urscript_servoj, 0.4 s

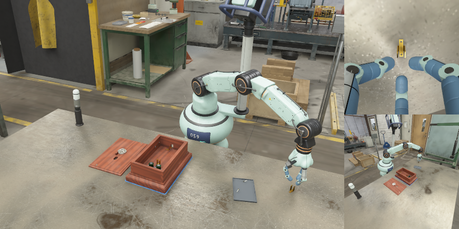R joints -55 57 49 -9 69 -152, 366 553 60, -1 -1 -100, -86 -50 1, 24, tips 0 -20 147, 17 10 147, -17 10 147. Torso joints 180. Base. Camera 1561 465 907, -82 -34 -45, -39 92 2
servoj([-0.9596, 0.9866, 0.8481, -0.1631, 1.2047, -2.6586])
rq_move(212)
set_thumb([0.000, -0.020, 0.147])
set_index([0.017, 0.010, 0.147])
set_middle([-0.017, 0.010, 0.147])
set_torso([0.180])
set_base([0.000, 0.000, 0.0000])

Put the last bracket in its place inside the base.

servoj([-0.9580, 0.9945, 0.8479, -0.1633, 1.1973, -2.6653])
set_thumb([0.000, -0.020, 0.146])
set_index([0.017, 0.010, 0.146])
set_base([0.000, 0.000, 0.0001])
